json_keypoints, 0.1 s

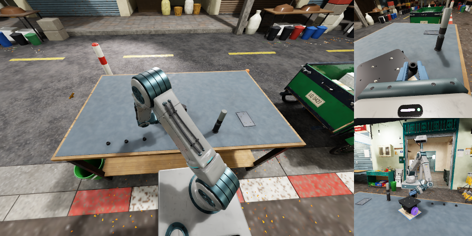R 508 101 139, 36 -85 -38, -92 -39 0, 23. Base. Camera -1 143 756, 62 -6 -78, -10 -99 0
{"arm": {"points": [464.2, 203.5, 184.7, 527.8, 109.9, 139.2, 487.8, 92.8, 139.2]}, "base": [0.0, 0.0, 0.000]}

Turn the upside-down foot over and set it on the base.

{"arm": {"points": [465.3, 203.6, 180.6, 518.2, 105.4, 135.1, 499.6, 97.5, 135.1]}}
